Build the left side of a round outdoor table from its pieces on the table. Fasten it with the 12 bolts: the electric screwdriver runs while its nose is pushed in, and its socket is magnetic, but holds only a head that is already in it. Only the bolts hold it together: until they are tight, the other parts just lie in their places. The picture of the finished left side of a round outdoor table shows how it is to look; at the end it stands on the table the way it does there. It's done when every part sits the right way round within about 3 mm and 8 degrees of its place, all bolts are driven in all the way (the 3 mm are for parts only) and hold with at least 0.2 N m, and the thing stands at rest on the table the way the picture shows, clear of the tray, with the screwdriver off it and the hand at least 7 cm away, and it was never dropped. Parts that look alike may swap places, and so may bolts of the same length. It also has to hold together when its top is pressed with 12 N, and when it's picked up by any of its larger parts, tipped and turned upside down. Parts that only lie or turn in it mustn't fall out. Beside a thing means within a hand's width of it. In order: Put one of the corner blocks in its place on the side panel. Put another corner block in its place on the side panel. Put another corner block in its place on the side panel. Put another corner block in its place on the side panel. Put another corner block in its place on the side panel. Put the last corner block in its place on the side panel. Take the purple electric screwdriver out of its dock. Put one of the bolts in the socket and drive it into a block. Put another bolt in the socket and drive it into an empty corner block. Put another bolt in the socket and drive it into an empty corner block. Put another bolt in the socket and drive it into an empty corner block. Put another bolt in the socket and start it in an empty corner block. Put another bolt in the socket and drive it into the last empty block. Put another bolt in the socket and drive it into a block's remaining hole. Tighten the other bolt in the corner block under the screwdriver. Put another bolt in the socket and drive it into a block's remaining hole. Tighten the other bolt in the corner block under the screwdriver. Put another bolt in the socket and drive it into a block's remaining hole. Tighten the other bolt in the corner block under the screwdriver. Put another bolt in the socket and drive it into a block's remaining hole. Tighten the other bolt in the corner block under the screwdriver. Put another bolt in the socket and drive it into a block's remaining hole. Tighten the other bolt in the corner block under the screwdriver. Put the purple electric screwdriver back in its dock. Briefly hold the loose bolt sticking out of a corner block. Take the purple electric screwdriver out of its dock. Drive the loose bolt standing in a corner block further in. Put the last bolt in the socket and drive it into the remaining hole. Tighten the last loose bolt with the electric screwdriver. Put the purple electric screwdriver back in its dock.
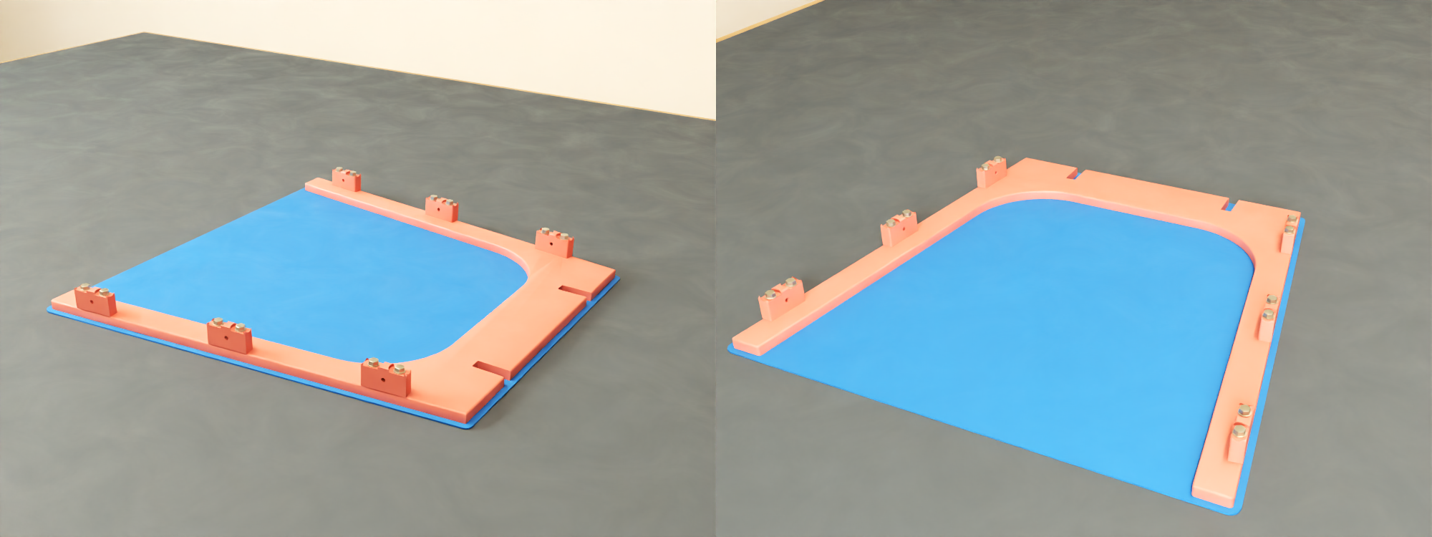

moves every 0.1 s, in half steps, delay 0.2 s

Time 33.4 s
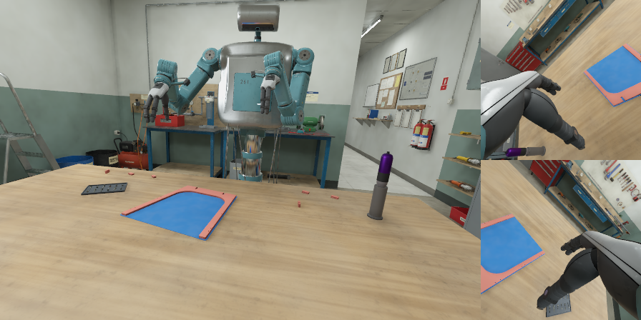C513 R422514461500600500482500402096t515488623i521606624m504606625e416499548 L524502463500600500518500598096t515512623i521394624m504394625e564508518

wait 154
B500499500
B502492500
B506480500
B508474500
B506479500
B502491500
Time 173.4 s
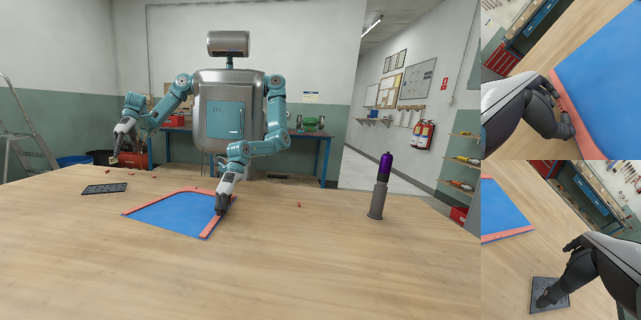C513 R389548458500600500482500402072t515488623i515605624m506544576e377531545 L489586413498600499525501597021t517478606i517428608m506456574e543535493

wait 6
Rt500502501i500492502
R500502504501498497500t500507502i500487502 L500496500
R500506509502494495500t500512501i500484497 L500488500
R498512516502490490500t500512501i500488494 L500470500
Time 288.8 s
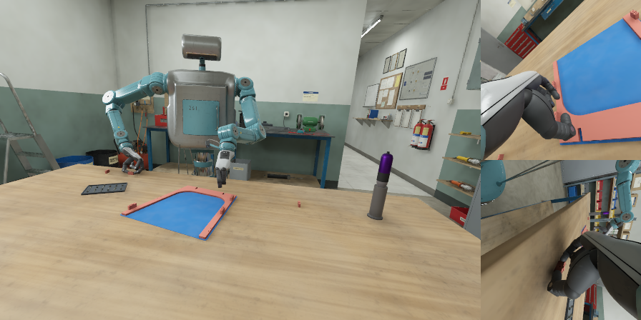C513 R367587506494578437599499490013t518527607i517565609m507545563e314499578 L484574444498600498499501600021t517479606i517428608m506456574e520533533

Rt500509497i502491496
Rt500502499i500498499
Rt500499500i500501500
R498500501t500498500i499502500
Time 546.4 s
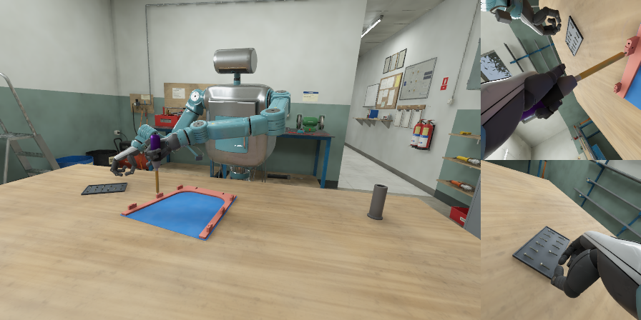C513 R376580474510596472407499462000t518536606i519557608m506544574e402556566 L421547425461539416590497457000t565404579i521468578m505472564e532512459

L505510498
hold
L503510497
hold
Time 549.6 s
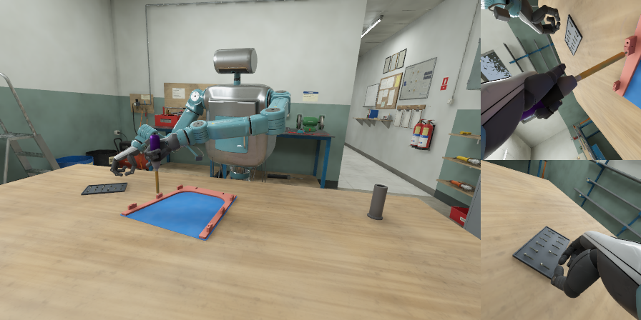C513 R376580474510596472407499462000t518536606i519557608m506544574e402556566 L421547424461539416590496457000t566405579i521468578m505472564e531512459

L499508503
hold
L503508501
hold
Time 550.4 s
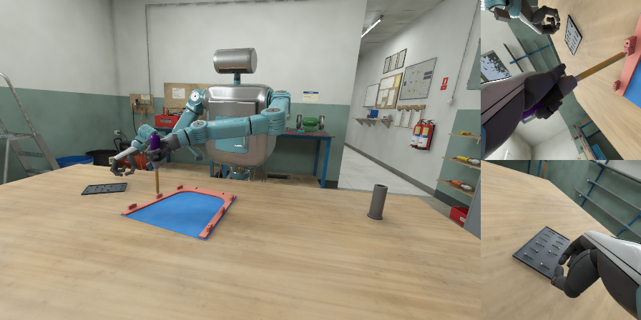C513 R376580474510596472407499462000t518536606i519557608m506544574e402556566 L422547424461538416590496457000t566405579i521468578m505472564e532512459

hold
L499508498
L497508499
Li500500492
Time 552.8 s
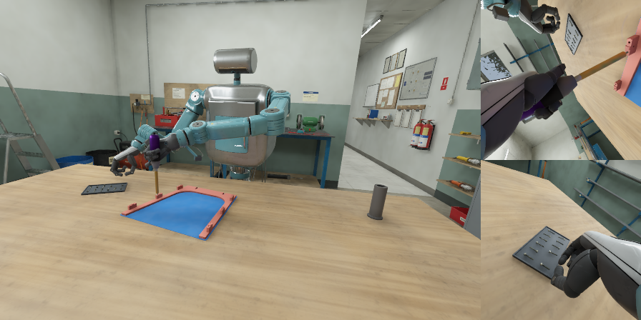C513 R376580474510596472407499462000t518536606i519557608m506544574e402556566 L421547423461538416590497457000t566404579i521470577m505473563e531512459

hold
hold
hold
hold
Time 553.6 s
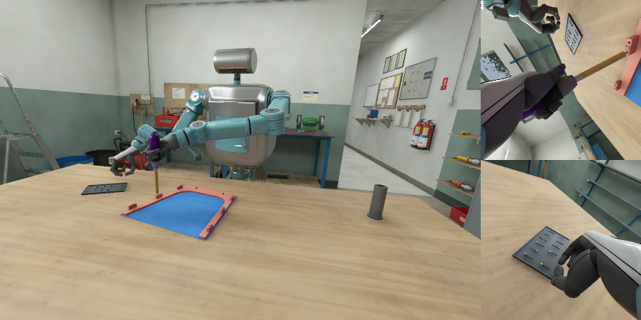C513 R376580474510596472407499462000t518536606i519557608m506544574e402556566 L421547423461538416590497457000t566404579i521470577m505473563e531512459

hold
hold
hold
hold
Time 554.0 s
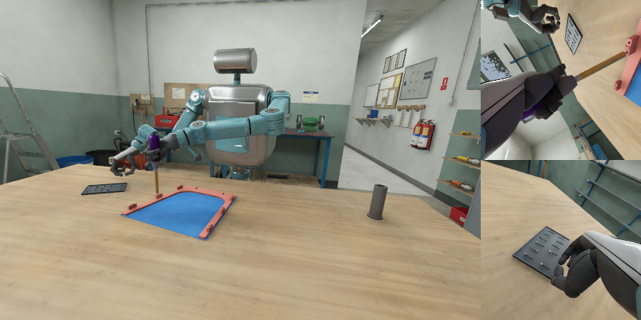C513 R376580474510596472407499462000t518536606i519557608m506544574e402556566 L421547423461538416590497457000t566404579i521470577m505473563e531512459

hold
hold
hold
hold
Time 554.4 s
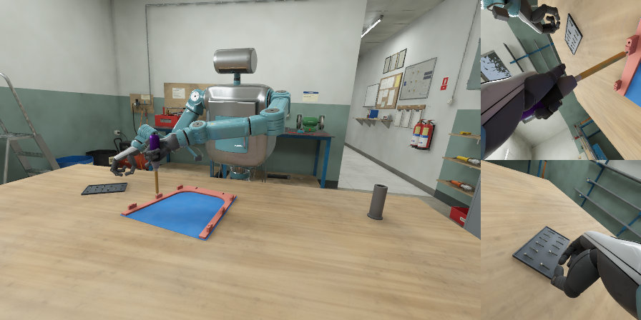C513 R376580474510596472407499462000t518536606i519557608m506544574e402556566 L421547423461538416590497457000t566404579i521470577m505473563e531512459

hold
hold
hold
hold
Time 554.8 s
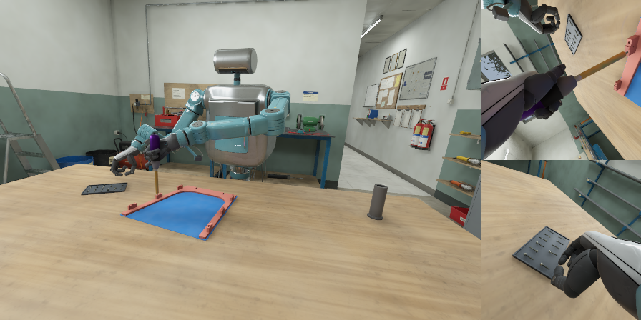C513 R376580474510596472407499462000t518536606i519557608m506544574e402556566 L421547423461538416590497457000t566404579i521470577m505473563e531512459

hold
hold
hold
L500510504
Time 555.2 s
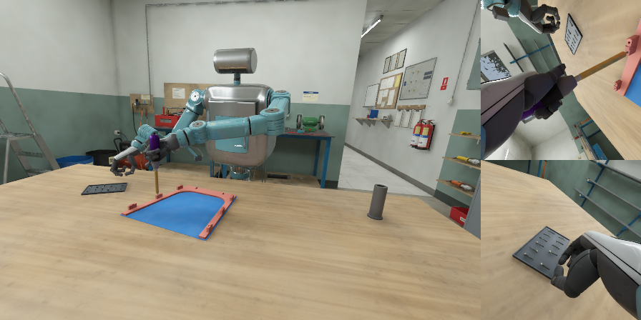C513 R376580474510596472407499462000t518536606i519557608m506544574e402556566 L421547423461538416590497457000t566404579i521470577m505473563e531512459

L502510510
L502510510
L502510504
hold
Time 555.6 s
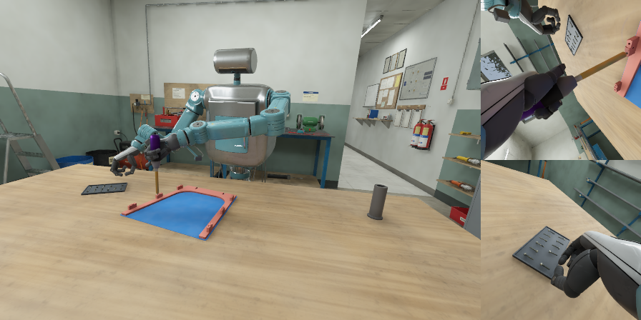C513 R376580474510596472407499462000t518536606i519557608m506544574e402556566 L421547425461537416590497457000t565404579i521470577m505473563e531513459

L502510499
hold
hold
L500510500
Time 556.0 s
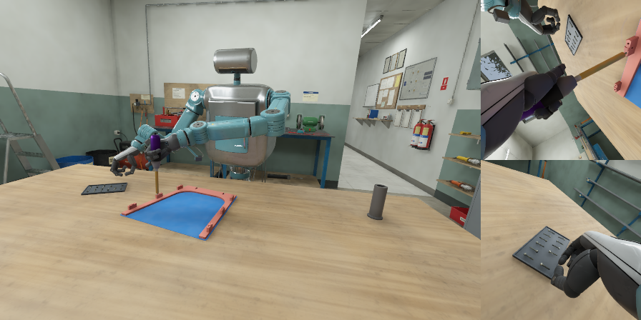C513 R376580474510596472407499462000t518536606i519557608m506544574e402556566 L421547424461537416590497457000t565404579i521470577m505473563e531513459

L499510498
hold
L498510501
hold
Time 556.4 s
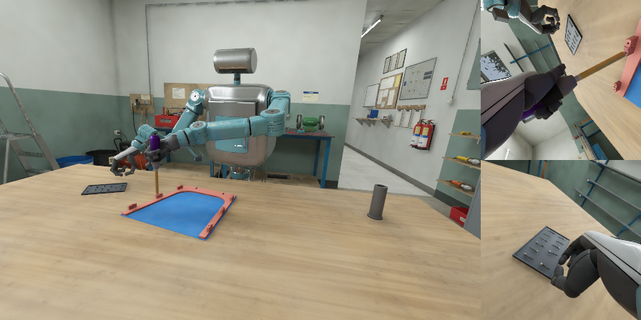C513 R376580474510596472407499462000t518536606i519557608m506544574e402556566 L421547424461538416590497457000t565404579i521470577m505473563e531513459

L498508501
L498508501
hold
L499508503
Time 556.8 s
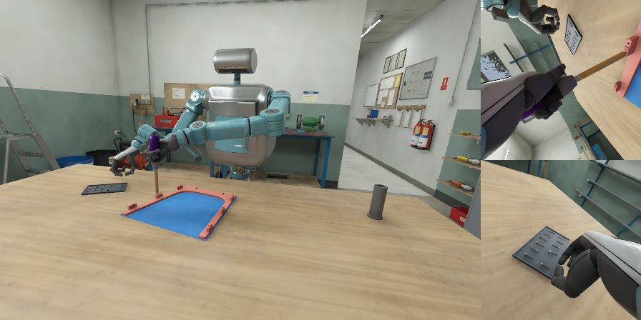C513 R376580474510596472407499462000t518536606i519557608m506544574e402556566 L421547424461538416590497457000t565404579i521470577m505473563e531513459

hold
L499506503
L500506504
hold
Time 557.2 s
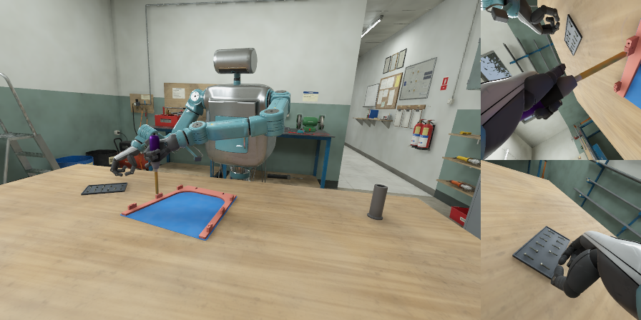C513 R376580474510596472407499462000t518536606i519557608m506544574e402556566 L420547424461538416590496457000t565404579i521470577m505473563e531513459

L502508504
hold
hold
L503508501
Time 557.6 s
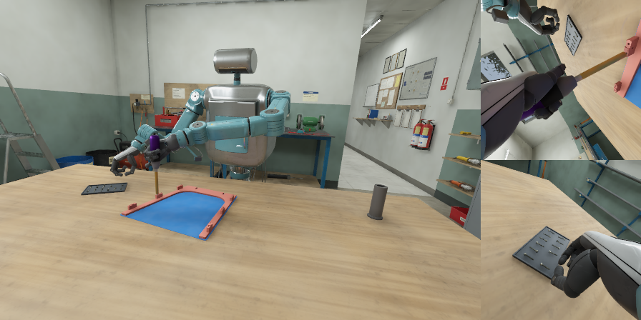C513 R376580474510596472407499462000t518536606i519557608m506544574e402556566 L421547424461537416590496457000t565405579i521470577m505473563e531513459

hold
hold
L500506500
hold
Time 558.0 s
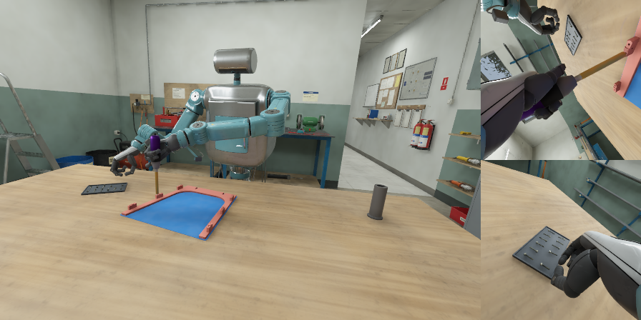C513 R376580474510596472407499462000t518536606i519557608m506544574e402556566 L421547424461537416590496457000t565404579i521470577m505473563e531513459

L498506501
hold
L499508503
hold
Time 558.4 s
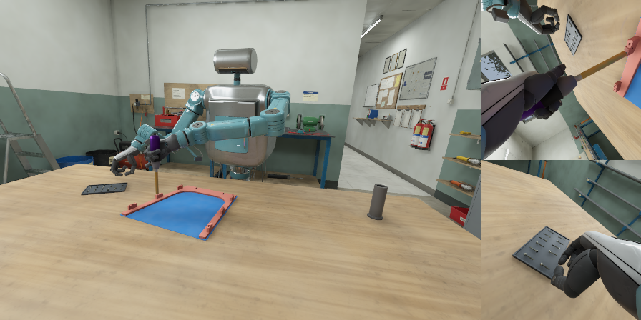C513 R376580474510596472407499462000t518536606i519557608m506544574e402556566 L421547424461538416590497457000t565405579i521470577m505473563e531513459

hold
L499506503
hold
hold
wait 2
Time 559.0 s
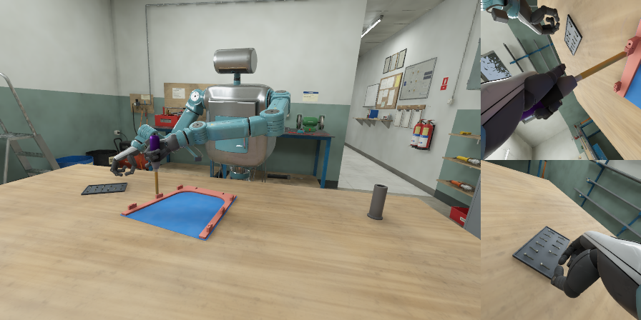C513 R376580474510596472407499462000t518536606i519557608m506544574e402556566 L421547424461537416590496457000t565405579i521470577m505473563e531513459

L501506502
L501504502
L503502501
hold
L493504505498500495500
L483504512494500487500
L472506517488500479500
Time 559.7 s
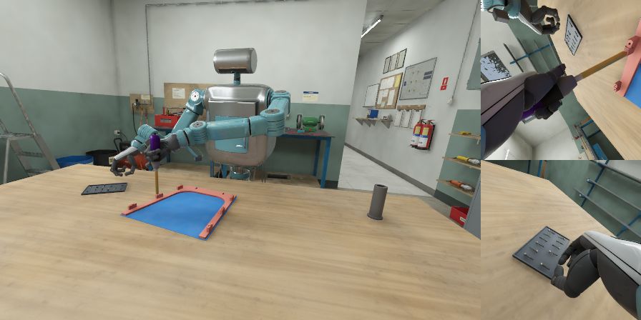C513 R376580474510596472407499462000t518536606i519557608m506544574e402556566 L421547424461537416590496457000t565404579i521470577m505473563e530512459

L467506519486500473500
L463508521484500470500
L463512521484500470500
L474508516488498477500
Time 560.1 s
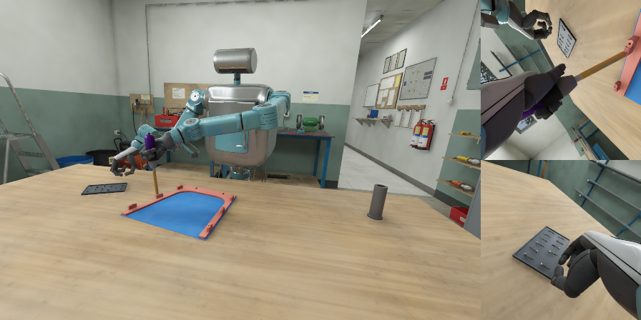C513 R376580474510596472407499462000t518536606i519557608m506544574e402556566 L415548427467535412588477458000t565405579i521470577m505473563e519504461

L490500507
L503492497501500502500
L510484493506500508500
L512476492508500512500
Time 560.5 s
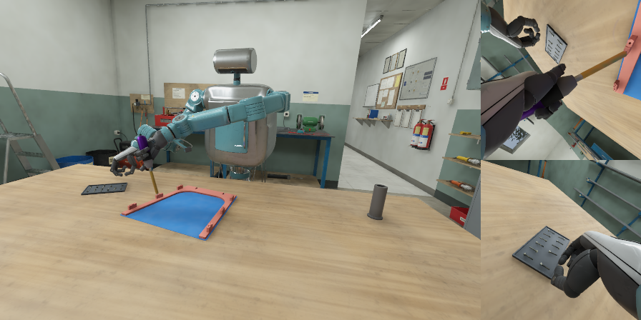C513 R376580474510596472407499462000t518536606i519557608m506544574e402556566 L411548430472533410584463461000t565405579i521470577m505473563e513501464

L509472491508500514500
L506480493507500510500
hold
hold
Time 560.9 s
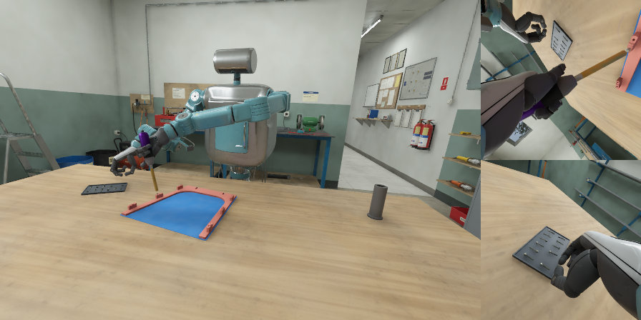C513 R376580474510595472407499462000t518536606i519557608m506544574e402556566 L413544428469535411587472459000t566405579i521470577m505473563e517501462

L500498500500500500500
hold
hold
hold
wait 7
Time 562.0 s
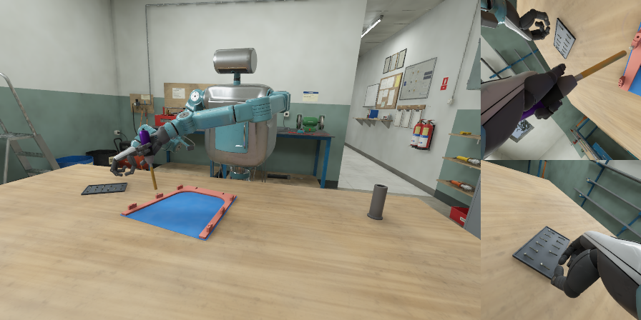C513 R376580474510596472407499462000t518536606i519557608m506544574e402556566 L413544428469534411587473459000t566405579i521470577m505473563e518501461

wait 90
R500494500 L500494500
R500484500 L500484500
R500466500 L500468500e500472496
R499448503 L501450502
R500432504 L501432502
R499418503 L501418502
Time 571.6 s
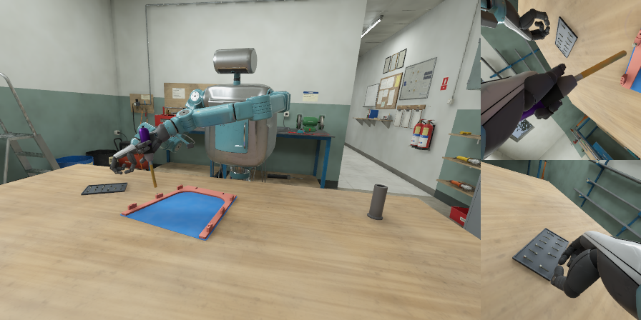C513 R376575474510595472407499463000t518536606i519557608m506544574e401555565 L413539428469534411587473459000t566405579i521470577m505473563e518497461

R500414500 L501408502
R504424498 L501404502e503430503
R504440500 L501412502
R502458499e488480483 L501426502
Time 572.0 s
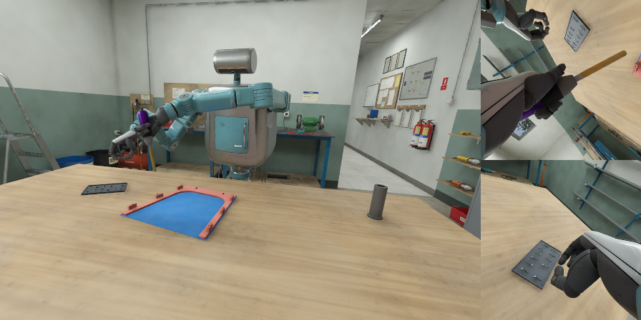C513 R376558474510595472407499463000t518536606i519557608m506544574e397551558 L413521428469534411587473459000t566405579i521470577m505473563e519484460

R500476500 L500442500
R500490500 L500460500
L499480498
L499490498
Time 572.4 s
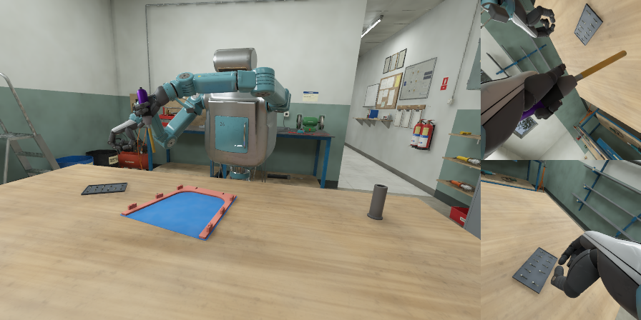C513 R376550474510596472407499462000t518536606i519557608m506544574e395548555 L413506428469534411587473459000t566405579i521470577m505473563e519476462

hold
hold
hold
hold
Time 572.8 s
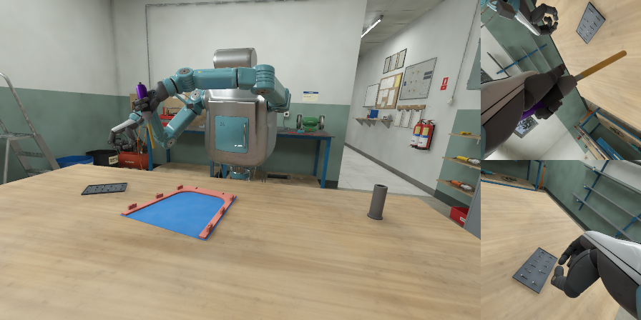C513 R376550474510596472407499462000t518536606i519557608m506544574e395548555 L413505428469534411587473459000t566405579i521470577m505473563e519475462

hold
R499506498e508512494 L498506501e498522495
R498522496e520534485 L497524499502500499500e498560486
R498542496502500499500e526558480 L498544496e497592477
R499552498e527570477 L500552496e496604476
R500552500e527574477 L499550498e494604476
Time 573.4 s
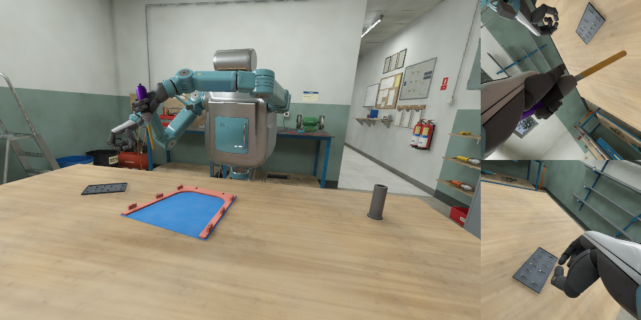C513 R376553473511596472407499462000t518536606i519557608m506544574e399555553 L412509428469535412587473459000t566405579i521470577m505473563e519487459

R501544502e524568476 L501540502e492594482
R501532502e524554476 L502528504e492578486
Re525534478 Le493554494
R501500502498500501500 L502498504
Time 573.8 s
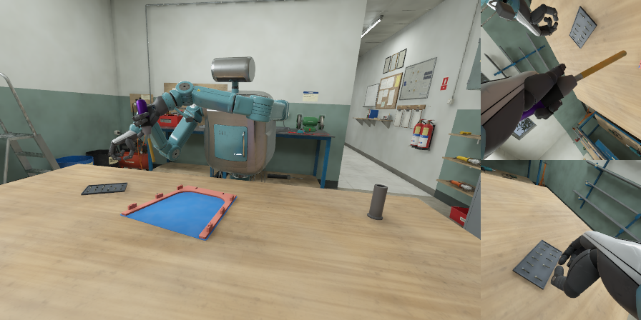C513 R376564473511596473407500462000t518536606i519557608m506544574e405569548 L412519427469535412587473459000t566405579i521470577m505473563e517507455

hold
hold
R499502498
hold
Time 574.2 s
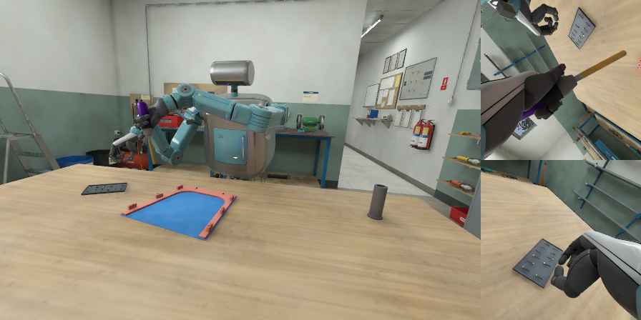C513 R376564474511595472407499462000t518536606i519557608m506544574e407570547 L413519428469535411587473459000t566405579i521470577m505473563e517510455

L499500503500500500500
hold
hold
hold
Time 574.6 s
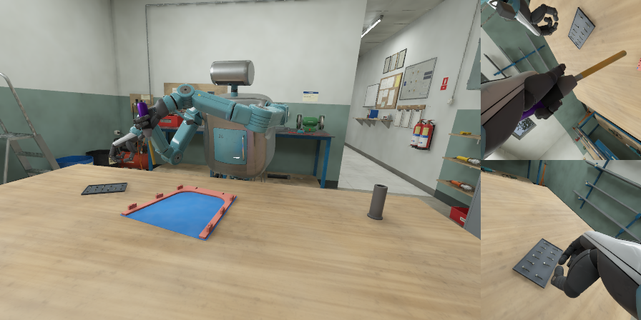C513 R376564473511595472407499462000t518536606i519557608m506544574e407570547 L413520428469534411587473459000t566405579i521470577m505473563e517510455

hold
R501502502
R503514501
R504528500501500502500
R507548501
R510564502501500502500
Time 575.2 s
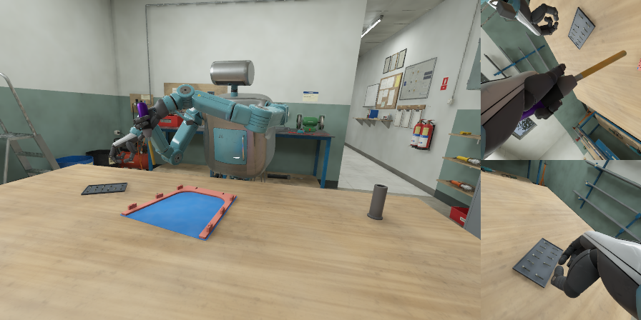C513 R376566474510595472407499462000t518536606i519557608m506544574e408571548 L412520428469534411587473459000t566405579i521470577m505473563e517510455

R508560503
R507542501
R504520500
hold
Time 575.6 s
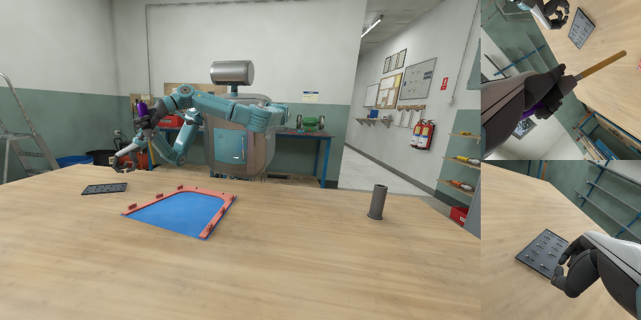C513 R378578474509596473407498462000t518536606i519557608m506544574e412575555 L412520428469534411587473459000t566405579i521470577m505473563e517510455

R500502500
hold
hold
hold
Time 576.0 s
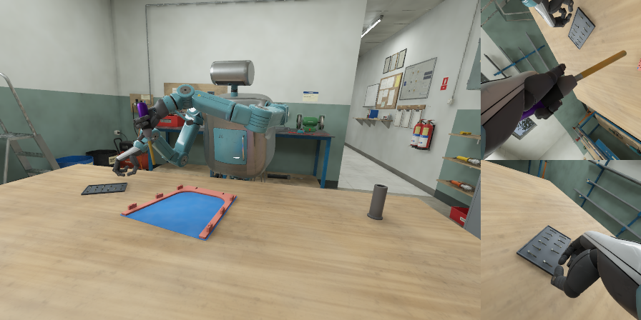C513 R378580474509596473407498462000t518536606i519557608m506544574e413575555 L412520428469534411587473459000t566405579i521470577m505473563e517510455

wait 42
R499500498
R499504492
R497508484500502500500e486494498
R496514476500504500500e480492494
R495520474500506500500
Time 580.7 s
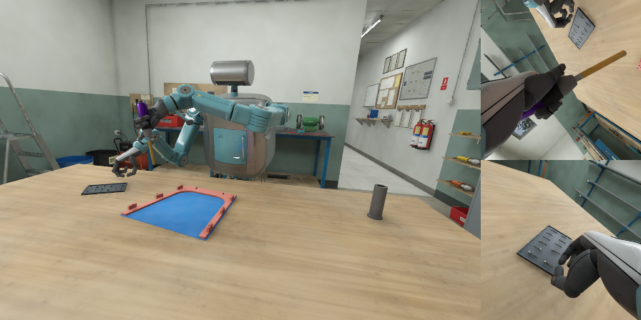C513 R378581472509596473407498463000t518536606i519557608m506544574e411575555 L413520428469534411587473459000t566405579i521470577m505473563e517510455

R496522480
R499520487
R500516496
R499510498
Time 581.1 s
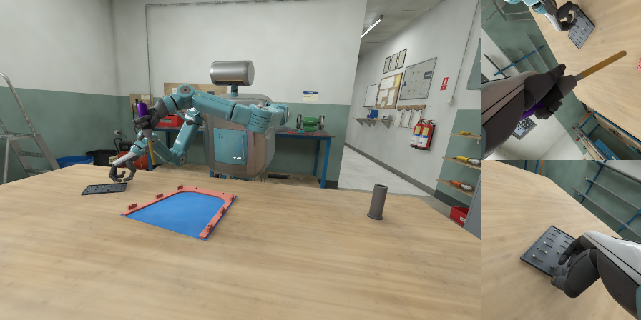C513 R377585468509596473406499465000t518536606i519557608m506544574e411574553 L413520428469534411587473459000t566405579i521470577m505473563e517510455

R500504500
hold
hold
hold
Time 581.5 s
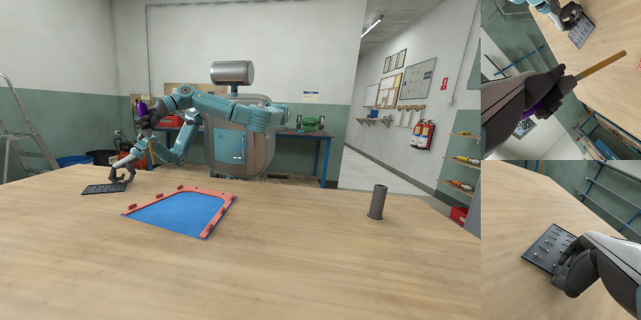C513 R377587467509596473406498465000t518536606i519557608m506544574e411574553 L412520428469534411587473459000t566405579i521470577m505473563e517510455

hold
R500500500
R500504500
R500506500
R500508500
R500508500
R500500500
